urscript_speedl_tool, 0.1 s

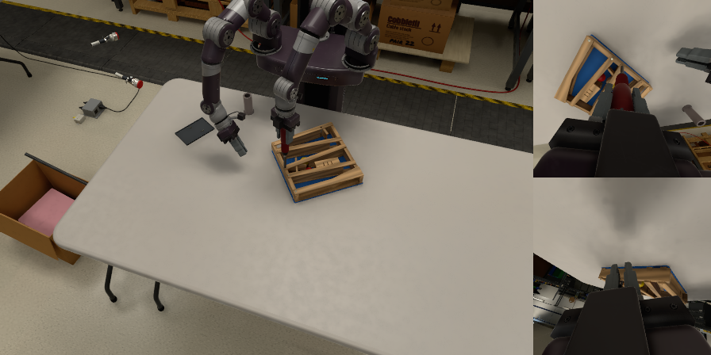R -147 1288 1152, 49 78 -39, 14 37 92, 12. L 19 1145 1090, -2 100 -1, -72 -1 69, 34. Base. Camera 1372, -3 78 62, 100 4 0

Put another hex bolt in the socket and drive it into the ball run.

speedl(in_tool([0.042, 0.083, 0.027, -1.01, 0.43, -0.59]), a=5) # right
rq_move(219) # right
speedl(in_tool([0.002, -0.002, -0.053, 0.00, 0.00, 0.00]), a=5) # left
rq_move(188) # left
set_base([0.000, 0.000, 0.00])
